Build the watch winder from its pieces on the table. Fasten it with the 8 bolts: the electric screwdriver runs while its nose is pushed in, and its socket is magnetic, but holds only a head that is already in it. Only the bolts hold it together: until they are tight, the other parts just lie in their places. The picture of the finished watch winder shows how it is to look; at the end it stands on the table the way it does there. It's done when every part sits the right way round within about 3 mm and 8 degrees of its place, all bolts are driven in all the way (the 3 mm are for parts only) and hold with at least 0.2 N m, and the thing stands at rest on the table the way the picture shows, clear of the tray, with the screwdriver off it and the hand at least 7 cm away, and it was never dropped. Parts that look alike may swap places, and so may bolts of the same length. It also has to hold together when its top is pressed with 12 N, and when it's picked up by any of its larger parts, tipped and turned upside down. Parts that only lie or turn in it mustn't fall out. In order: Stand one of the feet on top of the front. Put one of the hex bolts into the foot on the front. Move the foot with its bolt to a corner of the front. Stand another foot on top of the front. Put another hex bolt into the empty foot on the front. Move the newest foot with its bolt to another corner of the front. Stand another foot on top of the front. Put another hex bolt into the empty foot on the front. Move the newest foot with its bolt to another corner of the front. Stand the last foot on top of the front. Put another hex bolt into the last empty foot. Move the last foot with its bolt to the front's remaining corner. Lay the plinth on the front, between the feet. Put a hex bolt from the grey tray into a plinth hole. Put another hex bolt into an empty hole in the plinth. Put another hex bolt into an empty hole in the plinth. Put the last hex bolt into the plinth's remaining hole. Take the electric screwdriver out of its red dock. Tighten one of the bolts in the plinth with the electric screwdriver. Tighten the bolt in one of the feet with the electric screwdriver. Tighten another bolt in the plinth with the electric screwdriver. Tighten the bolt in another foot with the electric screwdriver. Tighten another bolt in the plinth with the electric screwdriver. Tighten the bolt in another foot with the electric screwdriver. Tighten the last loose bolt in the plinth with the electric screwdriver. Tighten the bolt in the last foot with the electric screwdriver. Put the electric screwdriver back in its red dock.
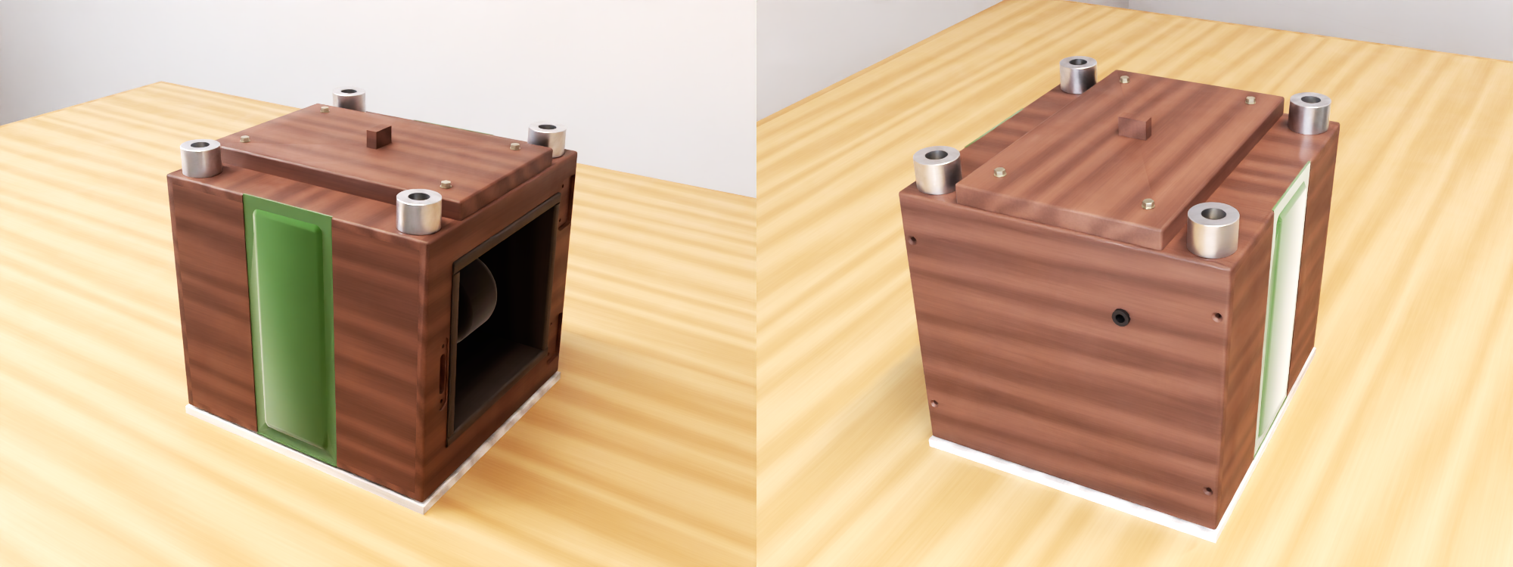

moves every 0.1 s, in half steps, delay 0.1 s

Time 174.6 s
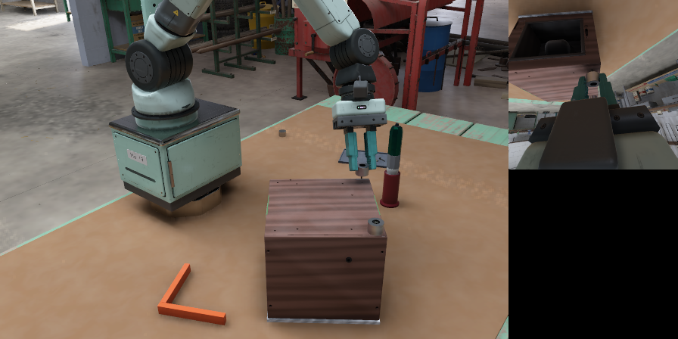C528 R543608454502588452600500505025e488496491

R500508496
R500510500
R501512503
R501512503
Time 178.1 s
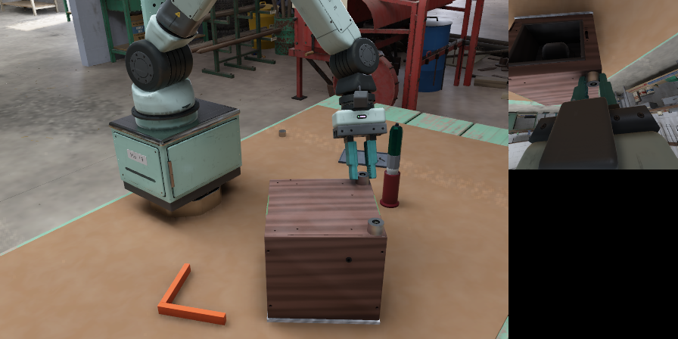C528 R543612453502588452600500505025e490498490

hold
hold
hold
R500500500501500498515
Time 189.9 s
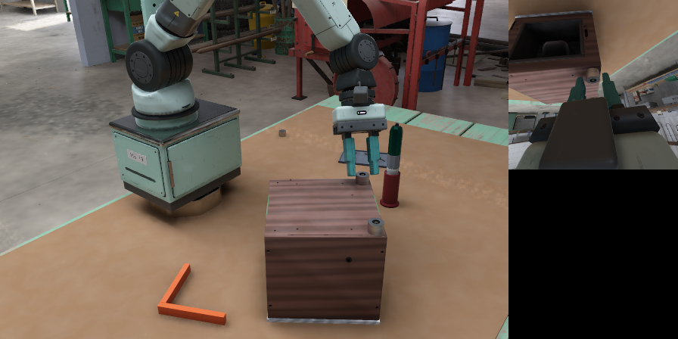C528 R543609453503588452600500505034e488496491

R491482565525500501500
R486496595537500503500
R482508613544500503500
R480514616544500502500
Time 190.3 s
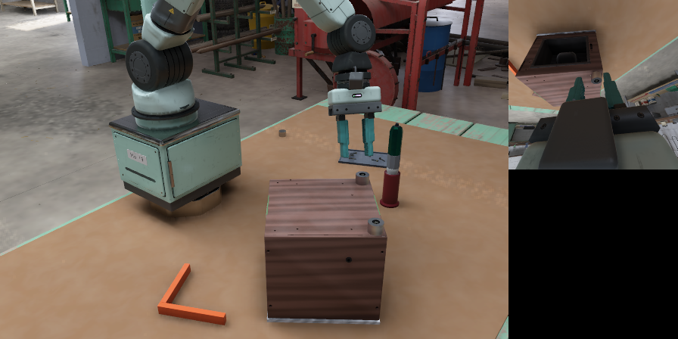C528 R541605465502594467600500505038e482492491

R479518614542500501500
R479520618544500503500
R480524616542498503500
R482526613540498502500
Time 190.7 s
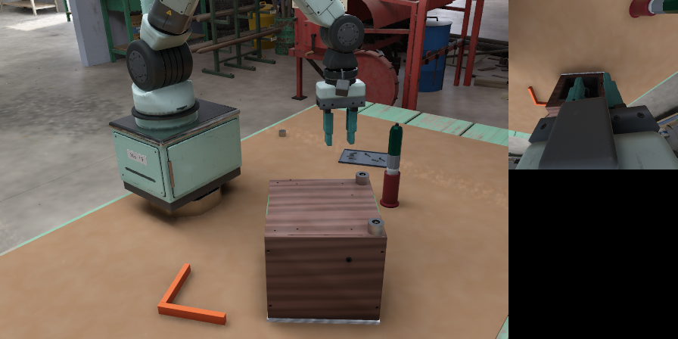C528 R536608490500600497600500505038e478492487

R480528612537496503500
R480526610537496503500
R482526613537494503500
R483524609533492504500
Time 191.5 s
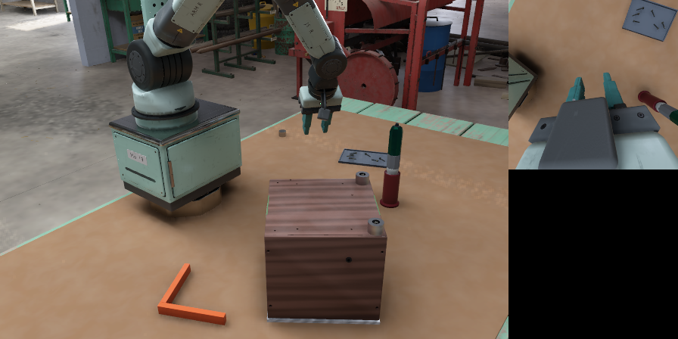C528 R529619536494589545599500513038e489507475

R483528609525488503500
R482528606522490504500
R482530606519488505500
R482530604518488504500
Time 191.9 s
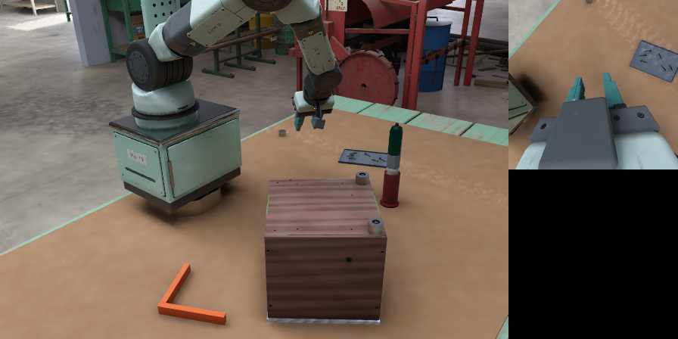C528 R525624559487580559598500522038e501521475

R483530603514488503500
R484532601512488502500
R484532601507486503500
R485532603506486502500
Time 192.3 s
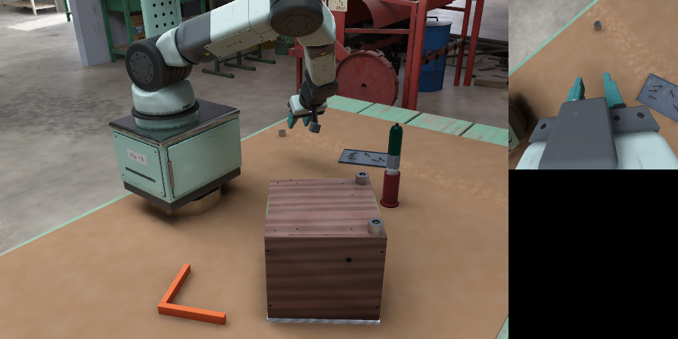C528 R522631581479573566595500531038e515534484

R485530603502486501500
R486532601501488498500
R485532599501486498500
R485532599500486500500
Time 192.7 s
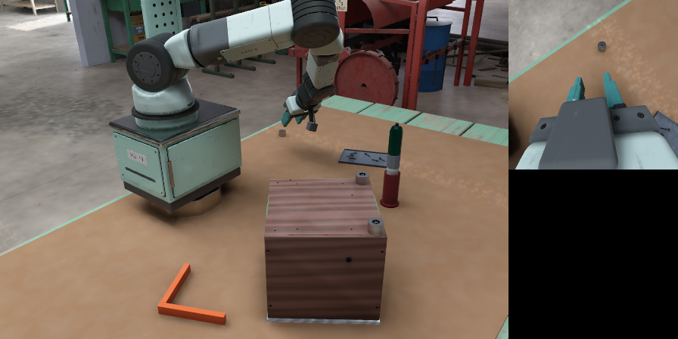C528 R519638603472571564591500540038e524543503

R485530593500486500500
R485528586500486500500
R489524569500490500500
R492520555500492500500
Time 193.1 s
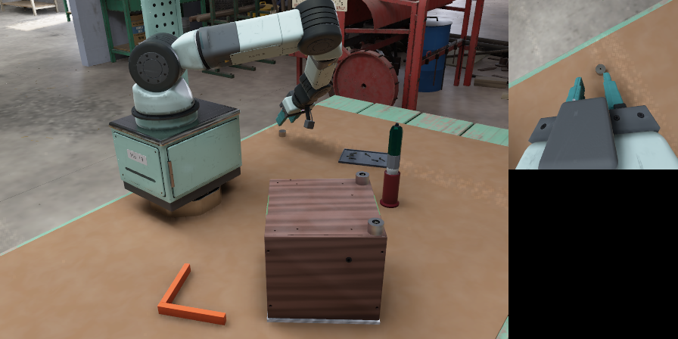C528 R515644622464571561586500550038e528552523

R496516535501494498500
R496512522
R498506510
hold
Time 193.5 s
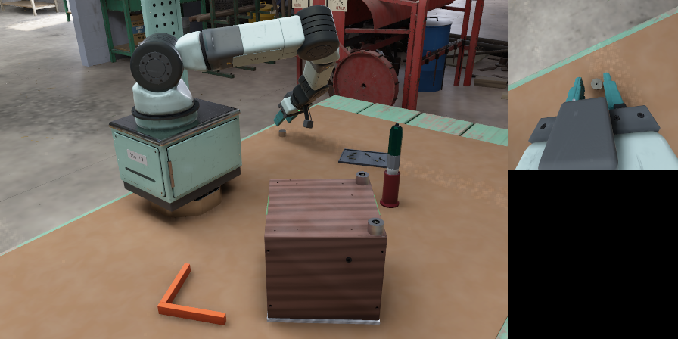C528 R514648631462571559584500554038e528557532

hold
R500500500
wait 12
R500502500
R500506500
R501514498
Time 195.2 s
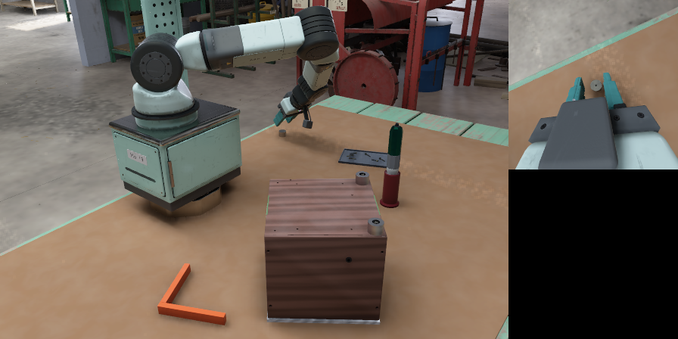C528 R514648632462571560584500554038e528557532

R501528498
R501538498
R500536500
R502530501
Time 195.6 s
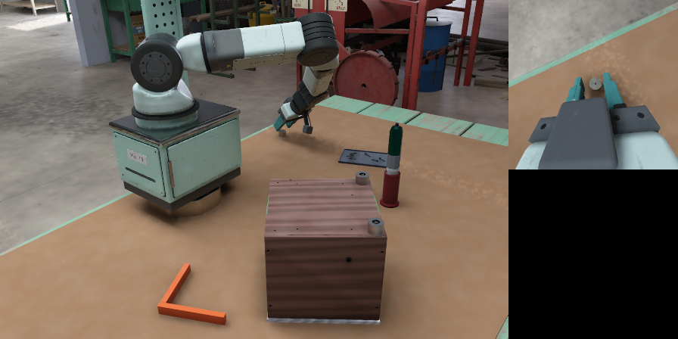C528 R514654631462571559584500554038e529561533

R500520500
R500512500
R500506500
hold
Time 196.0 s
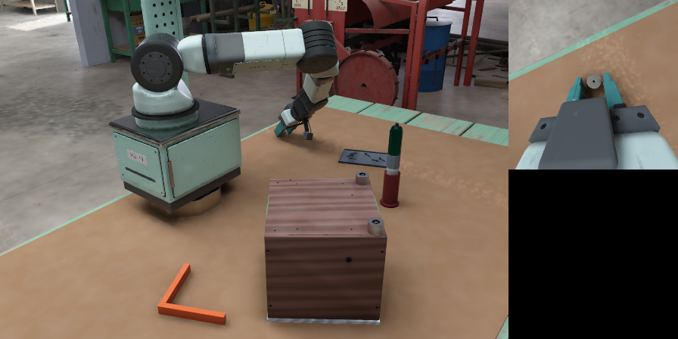C528 R514658631462571560584499554038e529565533

R500500500500500500462
hold
hold
hold
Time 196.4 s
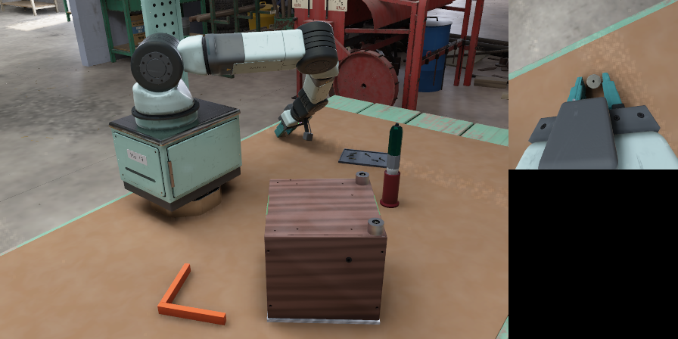C528 R514659631462571560584499554027e529566533

hold
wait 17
R501494498
R501484496
R503472480496504499500
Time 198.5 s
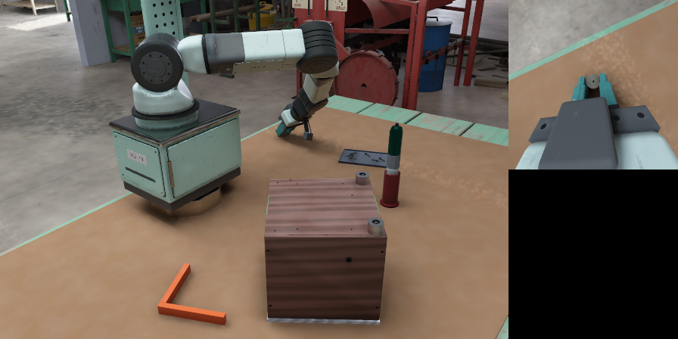C528 R514658631462571560584499554025e529565533

R508464456489508494500
R514460433484514492500
R518460417482516491500
R518460404480518490500
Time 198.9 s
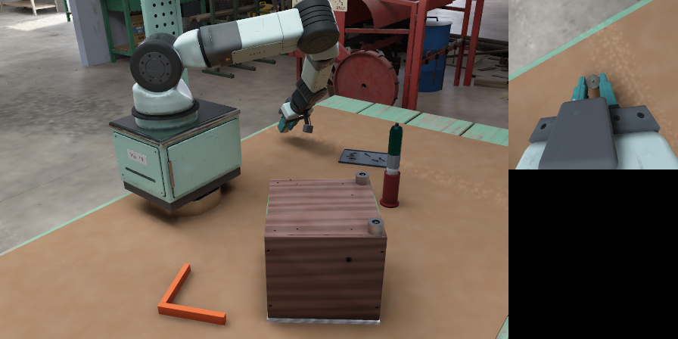C528 R516650621470577556588500548025e528552530

R516460399478520490500
R514462400476520491500
R513462402475520493500
R515462403475520493500
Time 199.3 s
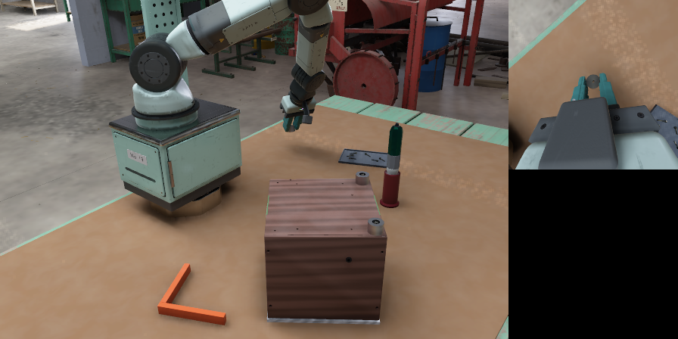C528 R519642600483587547594500534025e521528524

R514460399475520493500
R513458396474520495500
R512458393474520495500
R509460395476520495500
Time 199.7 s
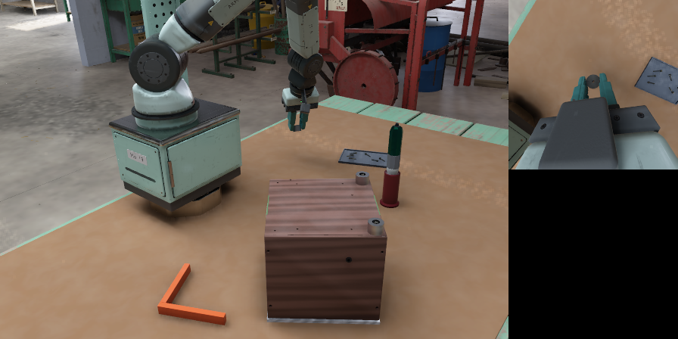C528 R522633578494594532598500520025e510509522

R507464394474522497500e437438509
R508466398473522498500
R508464398472520500500
R509464395472520500500
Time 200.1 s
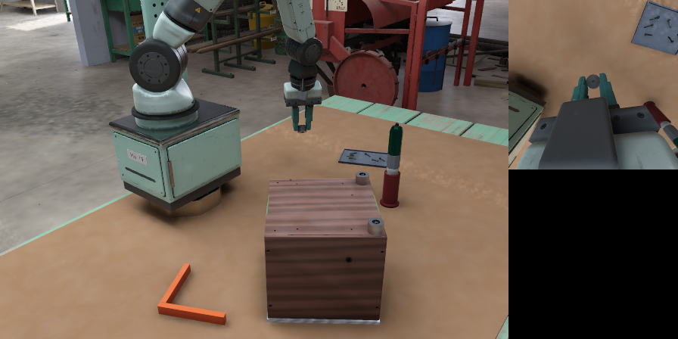C528 R524625556500599515600500504025e497496523

R509466397474520501500
R504466397473522503500
R501466394473522503500
R500470396473520505500
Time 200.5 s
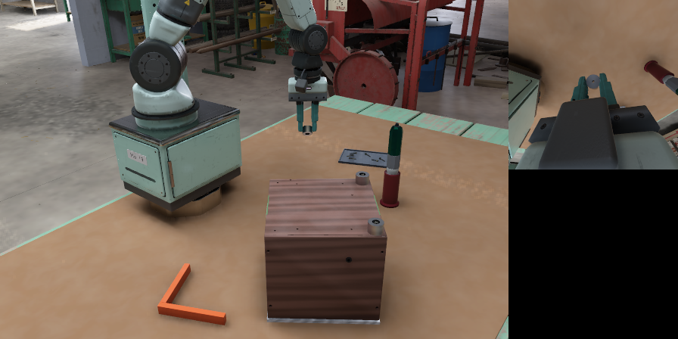C528 R525618534500600497599500488025e487489523

R499472393473520505500e486492510
R499472393472522507500
R498470390472522507500
R498472390473522509500
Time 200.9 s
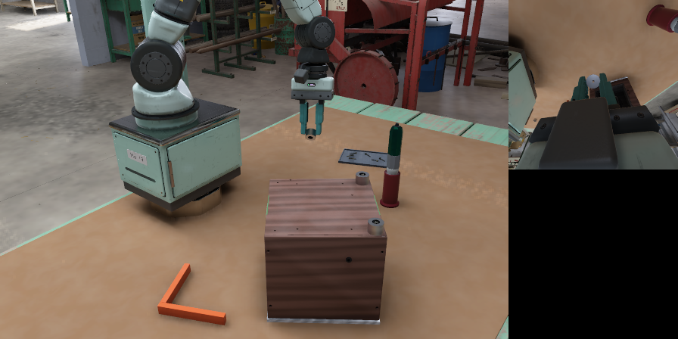C528 R525612512494597478596500473025e483487524

R497474392475522510500
R496478392475522510500
R493480393475520510500
R492480395474520512500
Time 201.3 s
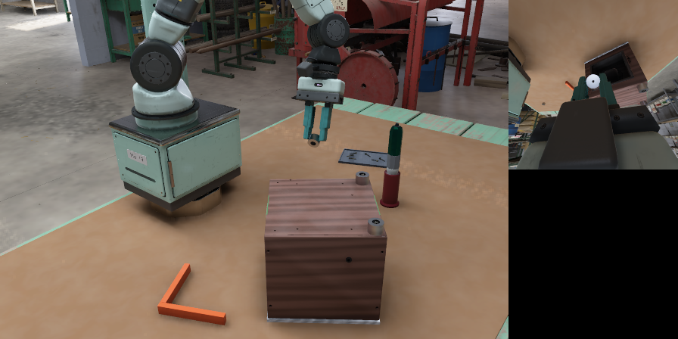C528 R524606489483591463591500458025e485488522

R493482393475522514500
R490490394477522515500
R486498394477520515500
R484504400480518514500
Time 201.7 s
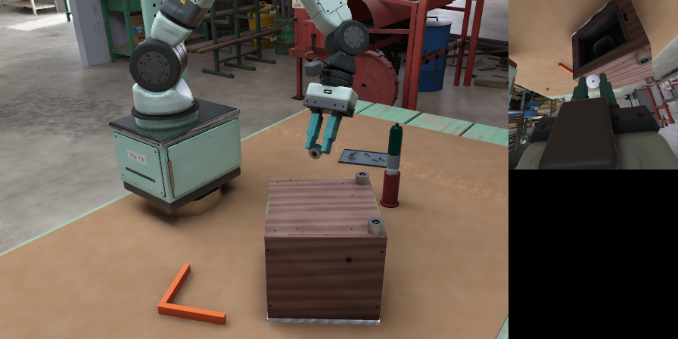C528 R522604466467582453583500444025e492493518

R487510410482516513500
R490518428486514510500
R493526450489510507500
R498528471494506504500
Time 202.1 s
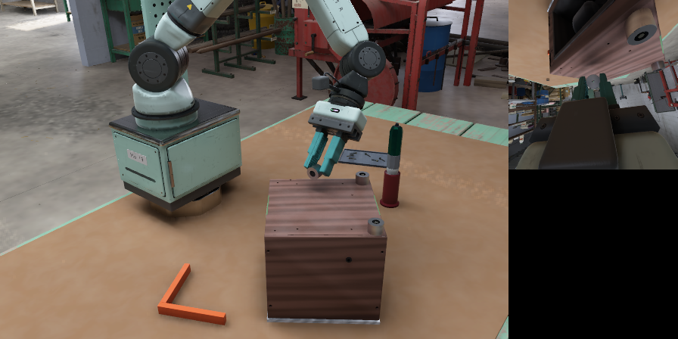C528 R519606449455573448575500434025e501501512

R499524487
R500514496
hold
hold
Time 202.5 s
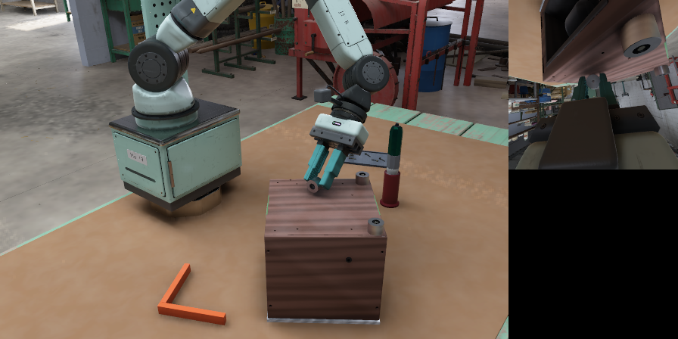C528 R519610446453571448574500433025e506506510

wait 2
R500502500
R500504500
R500506500
R502508501
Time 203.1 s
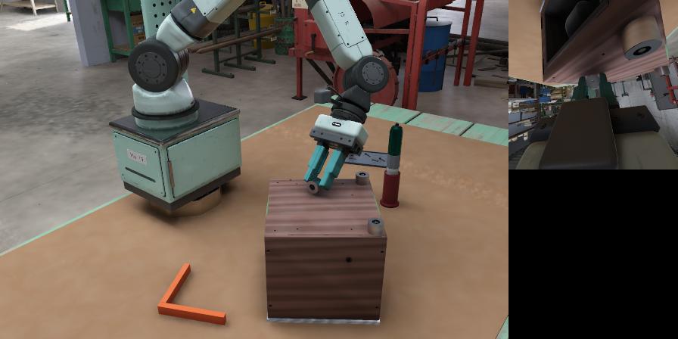C528 R519611446453571448574500433025e506506510

R503508499
R501510498
R500508500
R500500500
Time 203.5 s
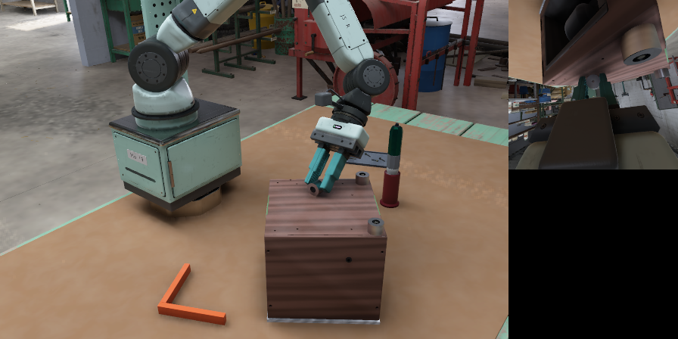C528 R519612446453571447574500433025e507507510

hold
hold
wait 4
R499500502500500500515
R500500500500500500508
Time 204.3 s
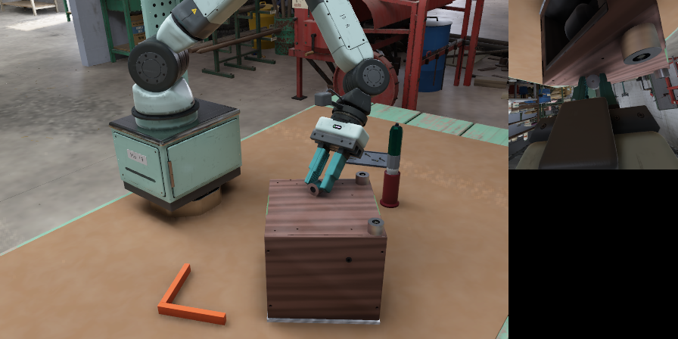C528 R519612446453571448574500433025e507507510

R500500500
hold
hold
R500498500504500495500
R499498497511500489500
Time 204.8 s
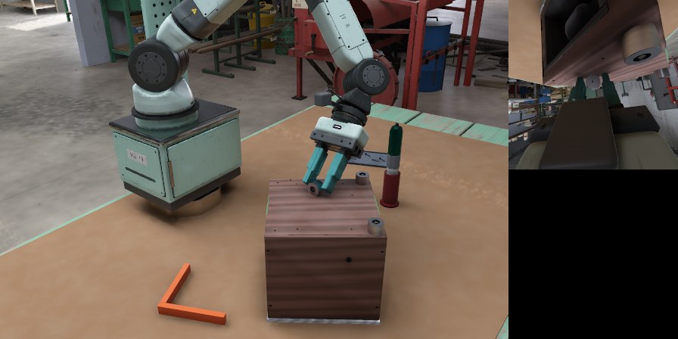C528 R519612446453571448574500433033e507507510

R499500497522500481500
R499500497531500473500
R496500499538500467500
R496498499539500463500
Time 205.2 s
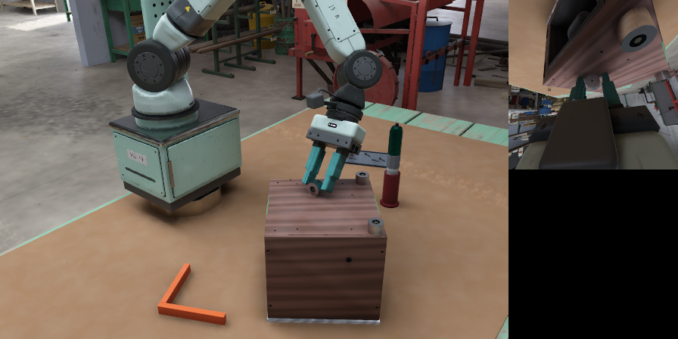C528 R519612446463583459574500433033e499501503

R499498497539500463500
R501498496541500464500
R499500497541500464500
R499500497539500463500
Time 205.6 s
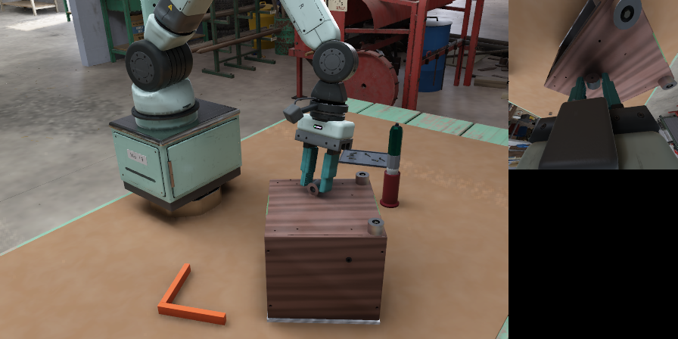C528 R518612445486598485574500433033e483494489

R498500499539500465500
R498500499540500466500
R498502499541500464500
R500502500542500462500
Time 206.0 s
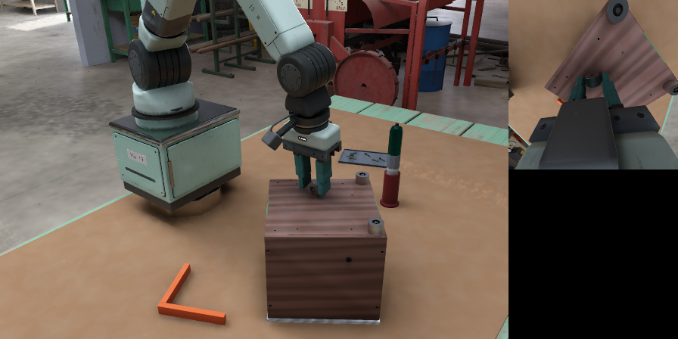C528 R518612445511599513574500433033e468495473

R500500500542500462500
R498500499539500465500
R499500497535500468500
R500500500529500474500
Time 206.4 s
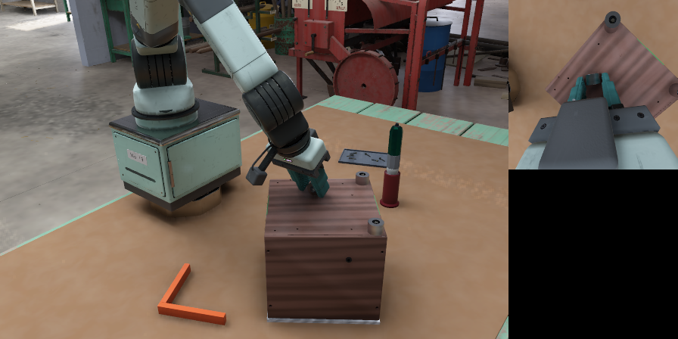C528 R518612445535585540574500433033e452504457

R500500500520500482500
R500502500513500488467
Re496510492
hold
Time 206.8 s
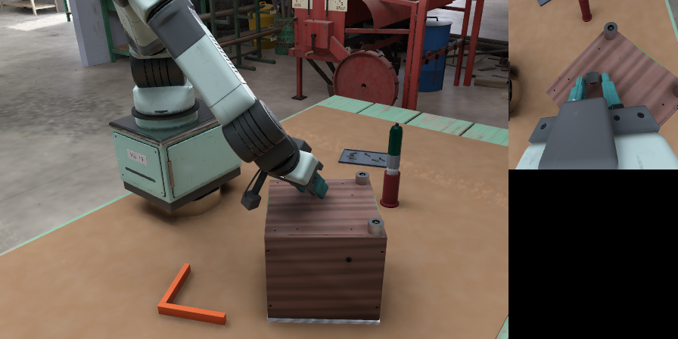C528 R518612445547572552575500433033e445512449

hold
hold
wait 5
R500498500497500501500
R500496500493500506500
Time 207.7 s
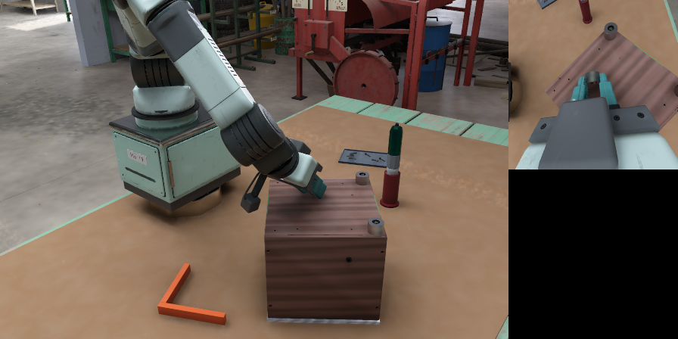C528 R518612445547571552574500433025e445512449

R500494500487500512500
R500494500480500520500
R500494500471500527500
R500494500464500534500
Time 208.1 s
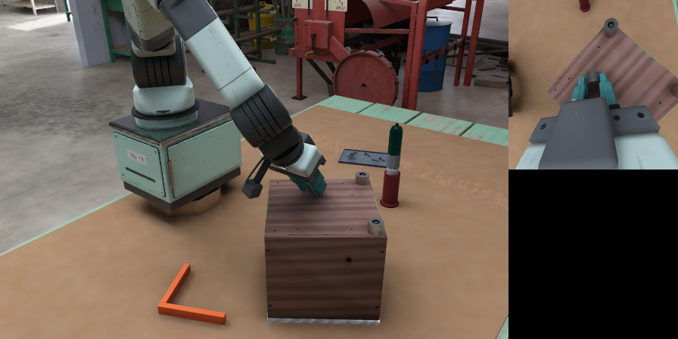C528 R518611445539581543574500433025e449506454

R500496500461500537500
R500496500459500536500
R502496501459500536500
R501496503458500538500
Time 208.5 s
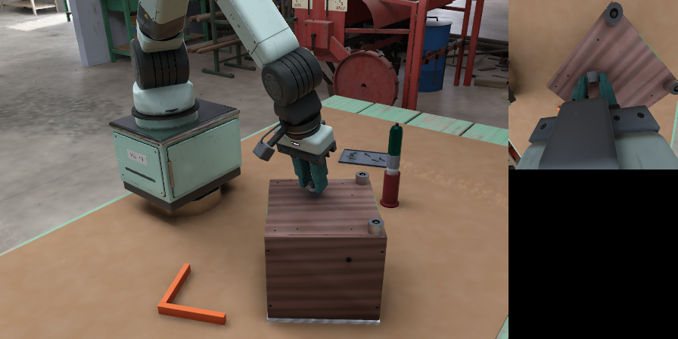C528 R518610445516597518574500433025e463496469

R501496503458500538500
R500498500458500538500
R500500500460500538500
R501502503460500538500
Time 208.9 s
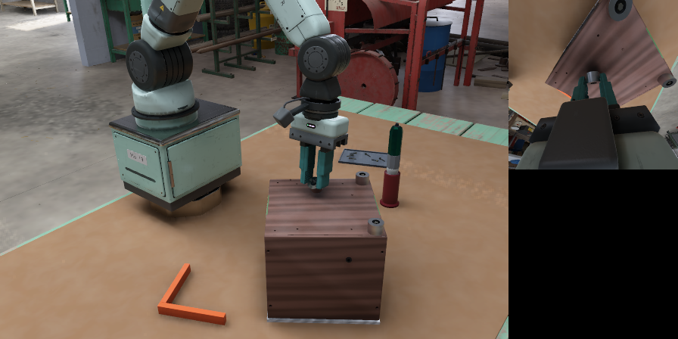C528 R518609445490599488574500433025e478493486

R501502503458500538500
R500504500458500538500
R500504500461500535500
R500504500465500530500
